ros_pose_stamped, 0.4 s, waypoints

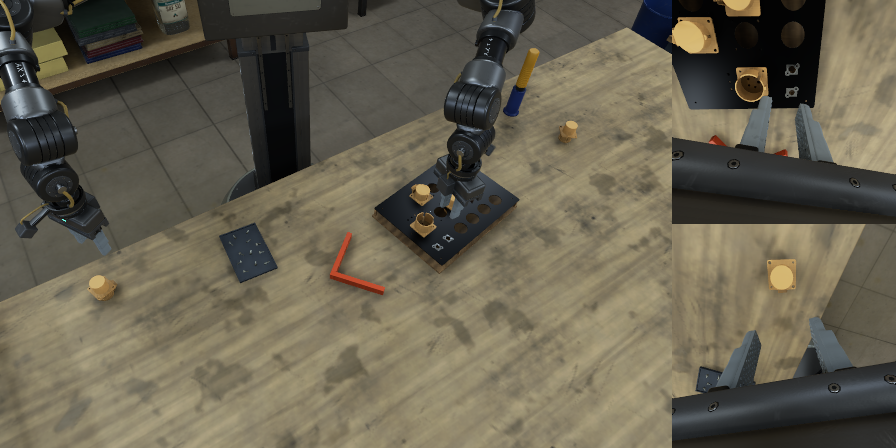R 582 -449 166, 0 1 -100, -62 -79 0, 53. L 609 322 153, 1 1 -100, 95 30 1, 27. Base. Camera 1264 -92 1047, -58 13 -80, 19 98 3
right_pose: {position: {x: 0.5824, y: -0.4494, z: 0.1658}, orientation: {x: -0.945, y: 0.326, z: 0.003, w: 0.002}}
right_gripper: {position: 0.0528}
left_pose: {position: {x: 0.6089, y: 0.3218, z: 0.1532}, orientation: {x: 0.591, y: 0.807, z: 0.006, w: 0.001}}
left_gripper: {position: 0.0268}
base: {forward: 0.0000, left: 0.0000, turn_left: 0.000}

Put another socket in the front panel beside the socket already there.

right_pose: {position: {x: 0.6079, y: -0.4761, z: 0.0860}, orientation: {x: -0.966, y: 0.259, z: -0.001, w: 0.001}}
left_pose: {position: {x: 0.5095, y: 0.3798, z: 0.2665}, orientation: {x: 0.644, y: 0.765, z: 0.000, w: 0.002}}
base: {forward: -0.0001, left: 0.0000, turn_left: 0.000}
